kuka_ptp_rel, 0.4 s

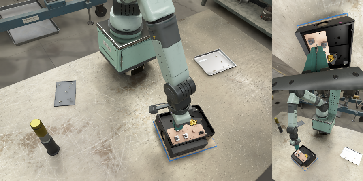R joints 30 46 23 108 -16 22 -70, 489 -104 135, 17 14 -98, -93 36 -11, 6. Camera 662 -489 829, -46 40 -80, 57 82 8

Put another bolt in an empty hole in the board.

PTP_REL {A1 -13.18, A2 -2.93, A3 -11.32, A4 -4.58, A5 10.74, A6 3.59, A7 27.79}
GRIP(0.0)
